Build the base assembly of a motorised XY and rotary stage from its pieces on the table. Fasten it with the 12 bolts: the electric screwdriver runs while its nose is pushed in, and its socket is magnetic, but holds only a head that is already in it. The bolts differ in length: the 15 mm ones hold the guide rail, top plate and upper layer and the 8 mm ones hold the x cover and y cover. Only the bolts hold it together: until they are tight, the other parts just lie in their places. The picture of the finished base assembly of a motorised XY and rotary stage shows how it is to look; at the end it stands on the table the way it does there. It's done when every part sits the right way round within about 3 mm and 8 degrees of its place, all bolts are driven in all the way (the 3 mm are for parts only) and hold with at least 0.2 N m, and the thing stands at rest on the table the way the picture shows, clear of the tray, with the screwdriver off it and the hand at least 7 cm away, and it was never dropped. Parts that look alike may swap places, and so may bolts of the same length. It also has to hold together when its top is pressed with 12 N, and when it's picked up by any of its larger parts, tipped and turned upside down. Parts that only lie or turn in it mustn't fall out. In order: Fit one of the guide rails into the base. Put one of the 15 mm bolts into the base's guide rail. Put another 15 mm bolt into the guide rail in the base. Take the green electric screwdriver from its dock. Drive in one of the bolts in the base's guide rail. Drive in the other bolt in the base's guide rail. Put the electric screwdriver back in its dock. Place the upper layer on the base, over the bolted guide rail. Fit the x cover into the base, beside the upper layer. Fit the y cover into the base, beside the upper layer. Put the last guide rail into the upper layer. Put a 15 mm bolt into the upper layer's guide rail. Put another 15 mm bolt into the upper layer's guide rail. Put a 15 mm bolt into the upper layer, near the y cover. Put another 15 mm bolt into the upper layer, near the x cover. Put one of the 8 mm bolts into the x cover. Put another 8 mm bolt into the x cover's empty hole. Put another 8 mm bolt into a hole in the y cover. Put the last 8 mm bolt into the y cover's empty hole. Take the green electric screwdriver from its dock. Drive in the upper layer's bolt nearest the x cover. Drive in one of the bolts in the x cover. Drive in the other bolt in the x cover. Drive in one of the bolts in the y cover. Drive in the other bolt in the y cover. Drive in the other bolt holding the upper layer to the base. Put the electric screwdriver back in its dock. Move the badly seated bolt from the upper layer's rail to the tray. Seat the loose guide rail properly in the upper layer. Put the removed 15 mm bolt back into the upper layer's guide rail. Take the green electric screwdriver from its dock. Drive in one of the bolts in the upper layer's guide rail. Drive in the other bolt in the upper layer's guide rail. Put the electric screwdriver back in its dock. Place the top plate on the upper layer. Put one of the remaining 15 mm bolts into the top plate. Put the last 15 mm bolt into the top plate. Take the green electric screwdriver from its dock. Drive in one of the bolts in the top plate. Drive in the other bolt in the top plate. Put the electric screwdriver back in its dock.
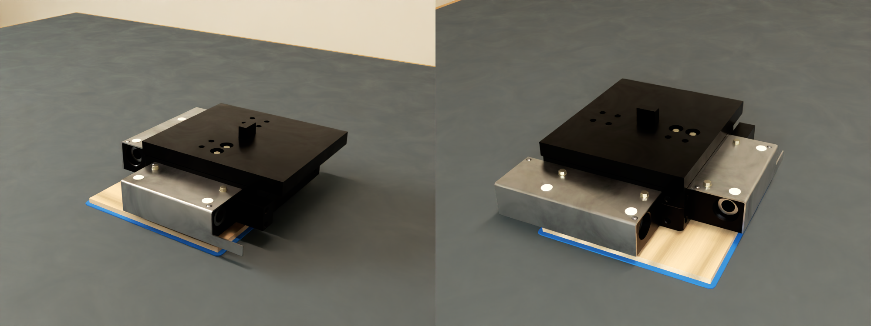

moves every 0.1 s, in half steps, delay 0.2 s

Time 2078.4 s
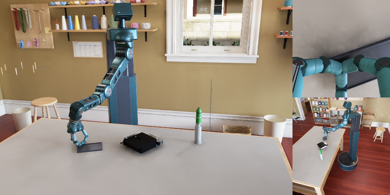C518 R395695627521597485579474445000t500493635i507504637m492505637e428625683

R497498503i496496496m504496496
R497496503i495496496m504496496
R497496503502500505500i495496496m504496496
R497496503507500511500i495496496m504496496
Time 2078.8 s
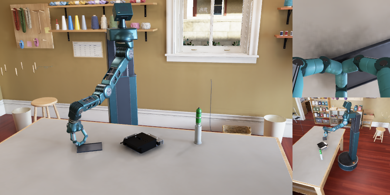C518 R394695627521597485579474445000t500493635i508504637m492505637e427625684

R497498501508500513500i495496496m504496496
R497498501510500514500i495496496m504496497
R495498502510500514500i495496496m504496497
R495498502510500514500i495496496m504496497
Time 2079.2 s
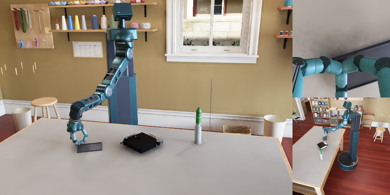C518 R393694628515598489581481444000t500493635i508504637m492505637e429625683

R495498502510500514500i495496496m504496497
R495500502510500514500i495496496m504496497e510480484
R495500502509500512500i496496497m504496497
R495500502i496496496m504496497
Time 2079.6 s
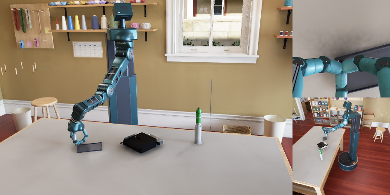C518 R392693629506600496582493443001t500492636i508504637m492505637e431624680

R496500501501500503500i496496497m503496498
Ri496496497m503496498
Rt500504497i496496497m503497498
R500500500i496496497m503497498
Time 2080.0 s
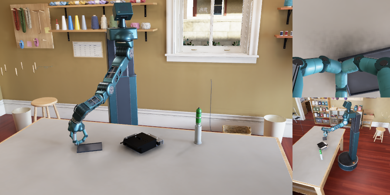C518 R391693629500600500582500443001t500492636i507504637m492505636e431621679

Ri497496497m503497498
Rt500504496i497496497m503497498
Ri497497498m502497499
Rt500503497i498497498m501497499
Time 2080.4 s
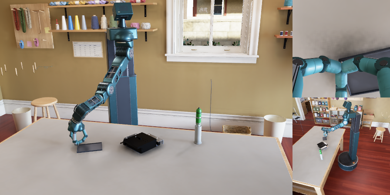C518 R391693629500600499582500443001t500492637i507504637m492505636e432621679

Ri499498499m501498500
Rt500502498i499498499m501498500
Ri499498499m501499500
Ri499498499m501499500
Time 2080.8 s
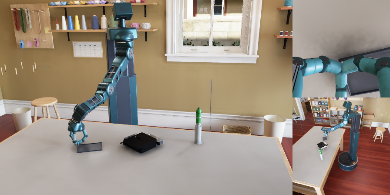C518 R391693629500600499582500443001t500492636i507504637m492505636e432621679

Rt500501499m500499500
Ri499499500
Rt500499500i501500500
Rm499501500
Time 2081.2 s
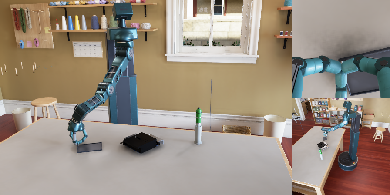C518 R391693629500600499582500443001t500492637i508504637m492505636e432621679

Rt500498500i502501500m498501500
hold
hold
Rt500499500i501501500m499501500
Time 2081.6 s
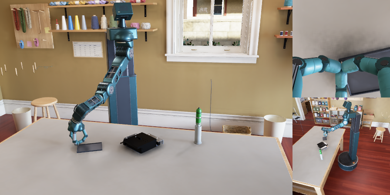C518 R391693629500600499582500443003t500490637i508505637m491505636e431621679

Rt500499500
hold
hold
hold
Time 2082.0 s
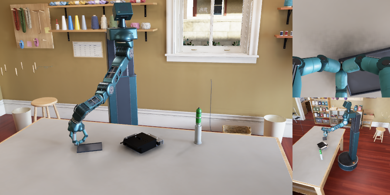C518 R391693629500600499582500443006t500489637i510506637m490506636e431621679

hold
hold
hold
R500502500
R500504500
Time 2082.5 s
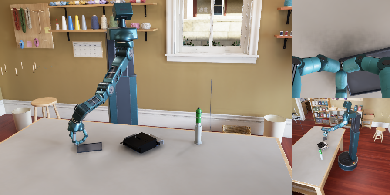C518 R391693629500600499582500443007t500489637i510506637m490506636e431621679

hold
hold
hold
hold
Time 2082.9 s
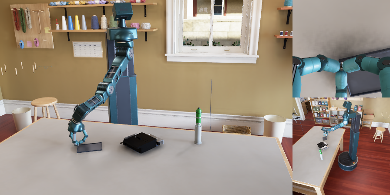C518 R391694629500600499582500443007t500489637i510506637m490506636e431621678

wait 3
R500502500
hold
R500502500
hold
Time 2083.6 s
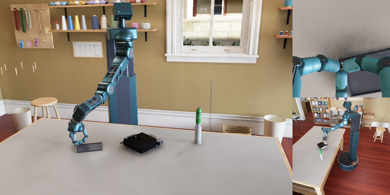C518 R391694629500600499582500443007t500489637i510506637m490506636e431621678

hold
hold
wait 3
Rt500505499i495497499m504498500
hold
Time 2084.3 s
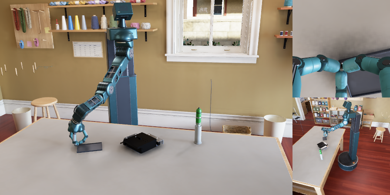C518 R391694629500600499582500443007t500489637i510506637m490506636e431621678

Rt500505500i495497500m504498500
Rt500500499i498499498m502499498
Rt500502497i495497495m505497494
Rm506497494
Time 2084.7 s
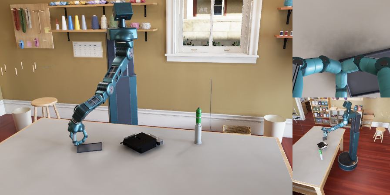C518 R391694629500600499582500443002t500492637i508505638m491505638e431621678

Rt500502498i497498497m504498496
Rm503498498
R500500500
R502496501i498499499
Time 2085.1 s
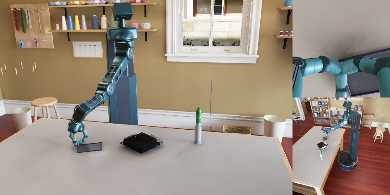C518 R391694629500600499582500443000t500492635i507504635m492505635e431621678

R503494499
R503490499
R501486496
R503486497
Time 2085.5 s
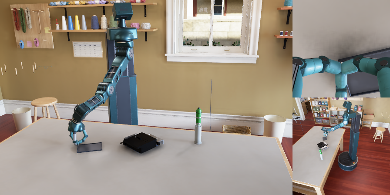C518 R391693629500600500582500443000t500492635i507504635m492505635e432621679

R503490499
hold
hold
R500500500
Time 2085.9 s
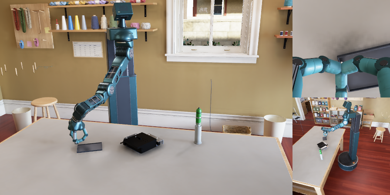C518 R392691629500600499582500443000t500492635i507504635m492505635e432622679

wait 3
Rm503497498
hold
hold
Rt500502499i497498498m503497498
Rm503497498
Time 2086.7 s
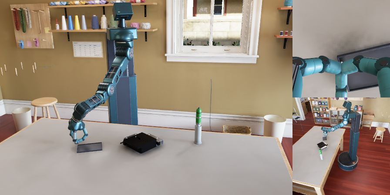C518 R392691629500600499582500443000t500492635i507504635m492505635e432622679

hold
R500498500
R502482501502498501500
R508464501502496501500m502498498
R532456499500486500500i498499499m502498499
R563462497500474500500t500501500m502498499
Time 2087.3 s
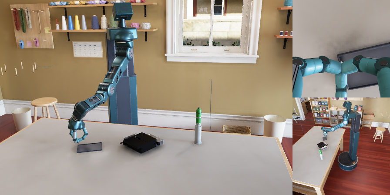C518 R392688629500600500582500443000t500492635i507504635m492505636e432622679

R582470495500466500500m501499499
R589476495502462501500i499499499m501499499
R591480494502462501500
R591482494500462500500
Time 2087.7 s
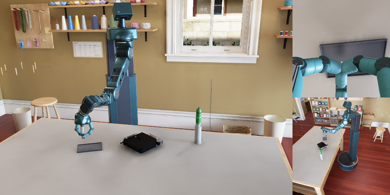C518 R404681628499600500591500459000t500492636i507504636m492505636e440630683

R591484494501462498500m501499500
R589484495501462498500
R589484495501462498500m501499500
R591488496500462500500
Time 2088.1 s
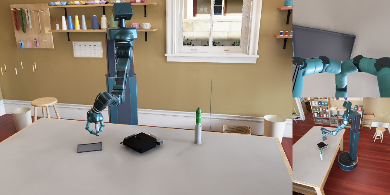C518 R423677627499600500599501486000t500492636i507504636m492505636e450636687

R591490494500460500500
R591492494500460500500m500499500
R589492493501462498500
R589496495501462498500
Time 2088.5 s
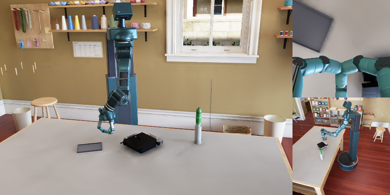C518 R441675625499600500599501514000t500492636i507504636m492505636e459640689

R589498495501462498500t500501499
R589498495500462500500
R589498493500462500500
R589500495500462500500
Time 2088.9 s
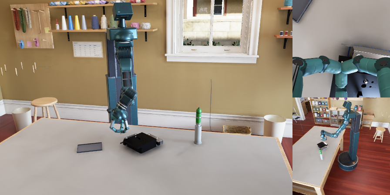C518 R460674624499600500592500540000t500492636i507504636m492505636e467641691

R582502495501466498500
R569506497499470497500
R547516498499480497500
R526526498500488500500
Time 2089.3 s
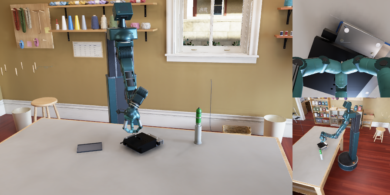C518 R477674623499600500579500561000t500492636i507504636m492505636e474641693

R511522500
R503510499
hold
hold
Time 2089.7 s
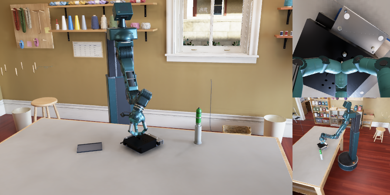C518 R483678623499600500574500568000t500492636i507504636m492505636e476641694

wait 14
R500502500
R499506497
R499508497
R499506497
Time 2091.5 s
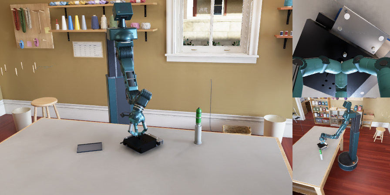C518 R482678623499600500574500567000t500492636i507504636m492505636e476641694

R501504498
hold
hold
hold
